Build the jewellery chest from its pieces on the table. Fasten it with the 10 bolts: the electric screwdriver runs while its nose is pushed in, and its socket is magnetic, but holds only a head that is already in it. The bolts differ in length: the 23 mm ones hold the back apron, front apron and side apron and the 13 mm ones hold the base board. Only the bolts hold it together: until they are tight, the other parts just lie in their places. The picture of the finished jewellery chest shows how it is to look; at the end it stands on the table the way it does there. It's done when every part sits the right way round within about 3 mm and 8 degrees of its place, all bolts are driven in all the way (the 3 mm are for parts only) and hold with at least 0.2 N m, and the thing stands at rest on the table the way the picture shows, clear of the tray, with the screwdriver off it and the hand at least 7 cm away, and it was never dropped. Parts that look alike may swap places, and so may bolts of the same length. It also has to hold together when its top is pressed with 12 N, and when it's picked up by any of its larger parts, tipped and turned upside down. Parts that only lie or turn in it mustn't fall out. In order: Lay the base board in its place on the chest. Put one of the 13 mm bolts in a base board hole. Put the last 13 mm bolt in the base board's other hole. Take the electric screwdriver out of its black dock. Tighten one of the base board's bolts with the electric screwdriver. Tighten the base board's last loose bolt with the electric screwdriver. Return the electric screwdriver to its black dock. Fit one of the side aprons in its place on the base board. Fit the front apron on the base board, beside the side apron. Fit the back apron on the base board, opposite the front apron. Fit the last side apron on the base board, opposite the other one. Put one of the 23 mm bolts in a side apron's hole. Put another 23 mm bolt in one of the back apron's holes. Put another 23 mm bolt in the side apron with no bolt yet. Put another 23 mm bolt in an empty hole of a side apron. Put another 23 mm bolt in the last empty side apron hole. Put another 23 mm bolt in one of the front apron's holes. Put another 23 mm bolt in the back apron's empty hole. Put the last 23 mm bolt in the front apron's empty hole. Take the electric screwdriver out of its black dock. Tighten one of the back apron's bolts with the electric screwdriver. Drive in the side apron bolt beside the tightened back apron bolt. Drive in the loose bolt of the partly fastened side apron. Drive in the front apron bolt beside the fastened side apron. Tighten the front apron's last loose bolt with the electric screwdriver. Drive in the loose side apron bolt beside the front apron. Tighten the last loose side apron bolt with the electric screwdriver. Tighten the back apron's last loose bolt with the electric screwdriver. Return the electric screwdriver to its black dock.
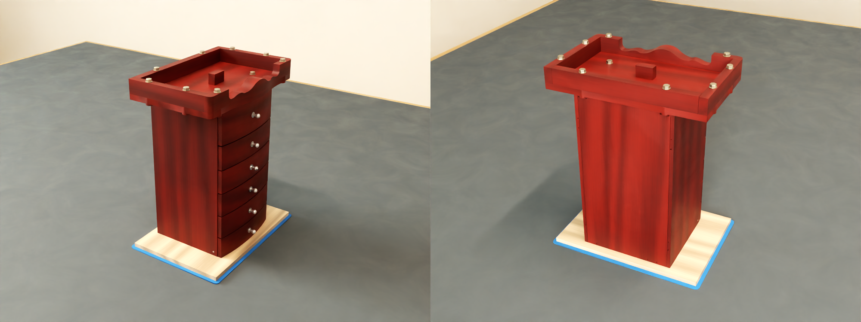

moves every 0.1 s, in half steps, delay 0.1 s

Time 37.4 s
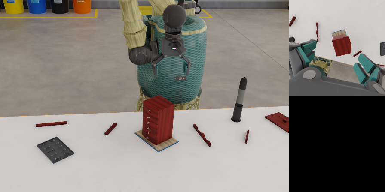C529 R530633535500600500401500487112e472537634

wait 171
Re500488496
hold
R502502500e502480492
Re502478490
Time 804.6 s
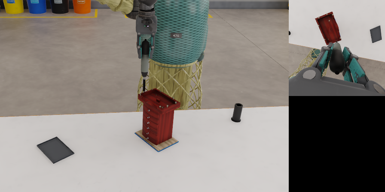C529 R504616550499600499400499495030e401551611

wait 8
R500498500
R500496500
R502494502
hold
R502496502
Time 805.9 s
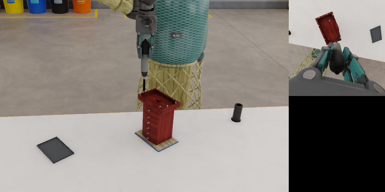C529 R504616550500600500400500495030e401551611

hold
R500500500
hold
R502500500
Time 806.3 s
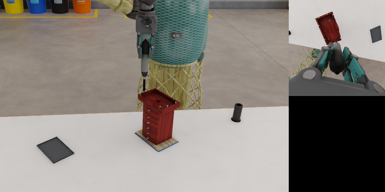C529 R504616550500600499400500495030e401551611

hold
hold
hold
hold
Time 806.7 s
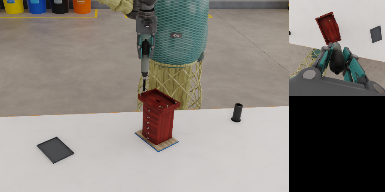C529 R504616550499600500400499495030e401551611

hold
hold
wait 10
R500492502
R500484502
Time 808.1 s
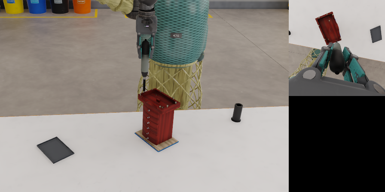C529 R504616550499600500400499495030e401551611

R502480500
R502480500
R502482500
R500484502
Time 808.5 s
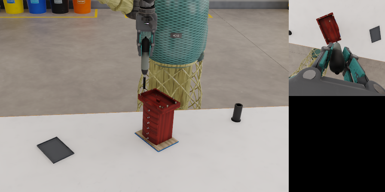C529 R504613550500600499400500495030e401550611

R500490502e498504498
hold
hold
hold
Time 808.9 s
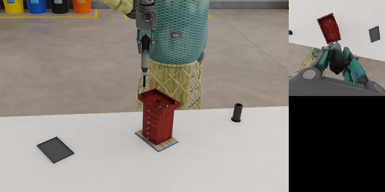C529 R504611550500600499400500495030e401550611

hold
hold
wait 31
R502500500
R502504498
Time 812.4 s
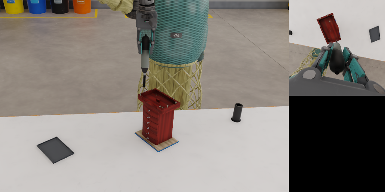C529 R504612550500600499400500495030e401550611

R503510493
R505512493
R503510495
hold
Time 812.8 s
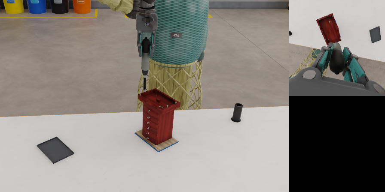C529 R505614548500600500400500495030e402551610

hold
R502496502
hold
hold
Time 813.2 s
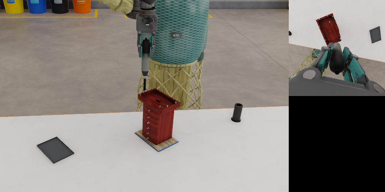C529 R505615548500600499400500495030e402551610

hold
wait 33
R500500502
R499502506
R497504509
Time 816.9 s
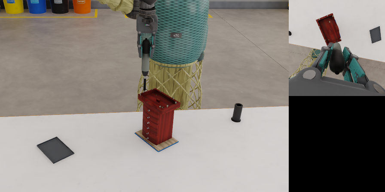C529 R505615549500600499400500495030e402551610

R499504508
hold
R500500502
hold
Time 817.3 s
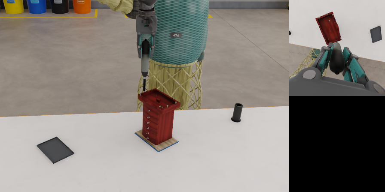C529 R504616550500600499400500495030e401551611

hold
hold
R502500500
hold
hold
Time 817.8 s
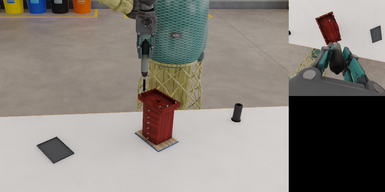C529 R504616550500600499400500495030e401551611

hold
hold
hold
hold
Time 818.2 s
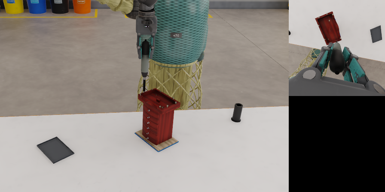C529 R504617550500600500400500495030e401551611

hold
hold
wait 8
R500498502
hold
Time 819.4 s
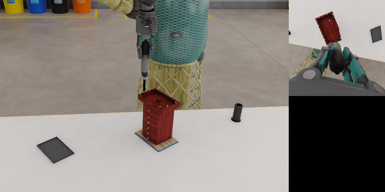C529 R504617550500600499400500495030e401551611

R500500500
hold
hold
hold
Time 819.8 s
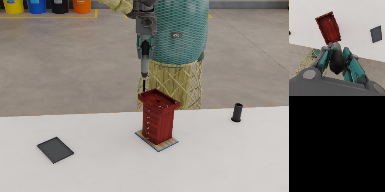C529 R504617550500600499400500495030e401551611

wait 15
R502496502
R502494502
R502494500
hold
hold
hold
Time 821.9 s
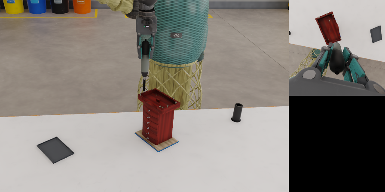C529 R504616550500600500400500495030e401551611

R500498500
R500500500
hold
R502500502
hold
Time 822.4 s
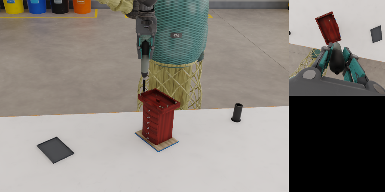C529 R504617550500600500400500495030e401551611

R502500500
R500500500
hold
hold
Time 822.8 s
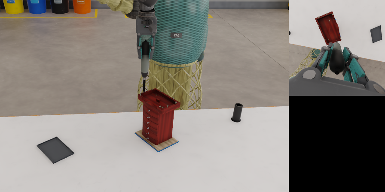C529 R504617550500600500400500495030e401551611

hold
hold
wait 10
R502504500
R502506500
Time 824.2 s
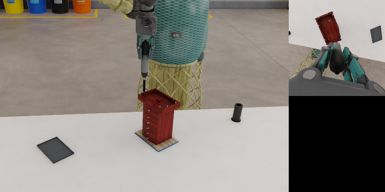C529 R504617550500600499400500495030e401551611

R502508500
R500508500
R500508500
R500510500
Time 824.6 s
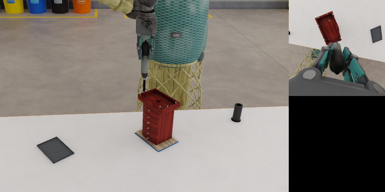C529 R504618550499600499400499495030e401551611

hold
hold
hold
R502508500
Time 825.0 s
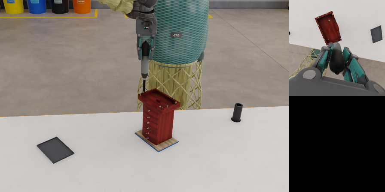C529 R504618550500600499400499495030e401551611

hold
hold
hold
hold
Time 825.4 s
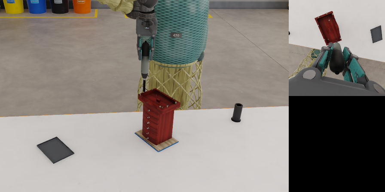C529 R504618550499600499400499495030e401551610

hold
hold
R500508500
hold
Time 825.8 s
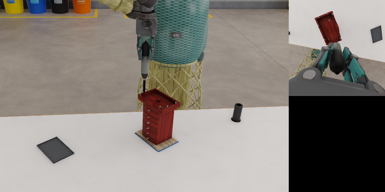C529 R504618550499600500400499495030e401551610

hold
hold
R502508500
hold
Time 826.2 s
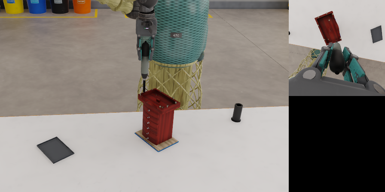C529 R504618550499600499400499495030e401551610

hold
R500508500
hold
hold
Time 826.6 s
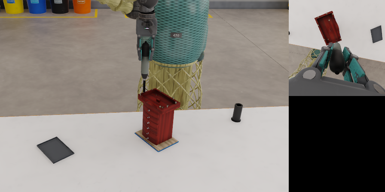C529 R504619550499600499400499495030e401551610

hold
R502508500
hold
R500508500
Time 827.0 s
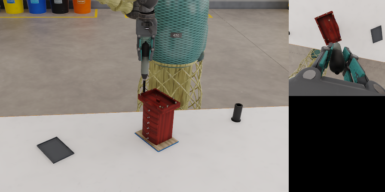C529 R504619550499600499400499495030e401551610

R500508500
hold
hold
hold
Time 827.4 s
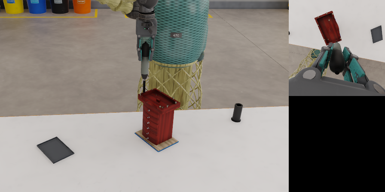C529 R504619550499600499400499495030e401552610

R500508500
hold
hold
R502508500
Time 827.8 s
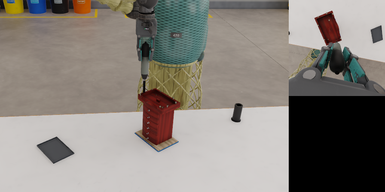C529 R504619550500600499400500495030e401552610

hold
hold
R500508500
hold
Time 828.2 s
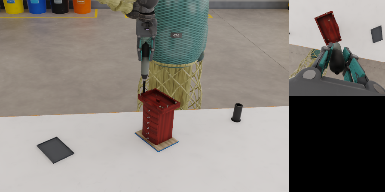C529 R504619550499600499400499495030e401552610

hold
hold
R502508500
hold
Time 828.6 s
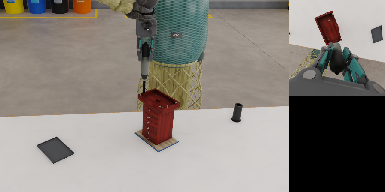C529 R504619550499600499400499495030e401552610

hold
R500508500
hold
hold
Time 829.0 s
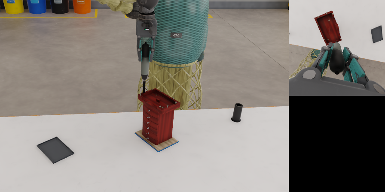C529 R504619550499600499400499495030e401552610

hold
hold
hold
hold
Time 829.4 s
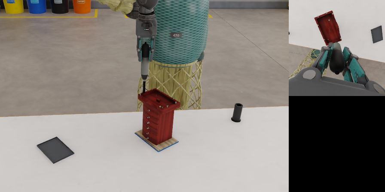C529 R504620550499600499400499495030e401552610

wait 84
R502506500
R502502498
R502498498
R500496500
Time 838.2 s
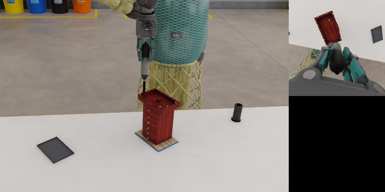C529 R504619550499600500400499495030e401551610

R500496502
R500494500
R502486500
R502476498e500498502
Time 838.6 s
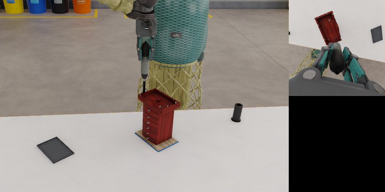C529 R504619550500600500400500495030e401551611

R499470492
R490476475
R488482464
R488494467
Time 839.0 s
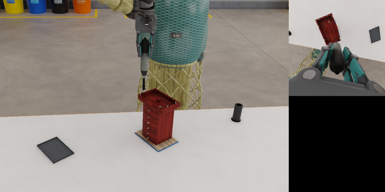C529 R503614547500600499400500495030e401550611

R492500477
R496506489
R499506496
hold
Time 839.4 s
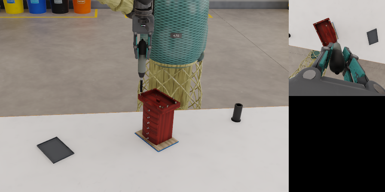C529 R501614542500600500400500495030e402550610

hold
hold
hold
R502498500
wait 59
R500498502
R499500506
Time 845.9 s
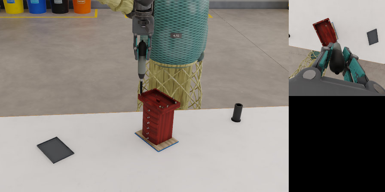C529 R501615541500600499400500495030e402551610

R499504508e492510501
R499504508
R499504506
hold
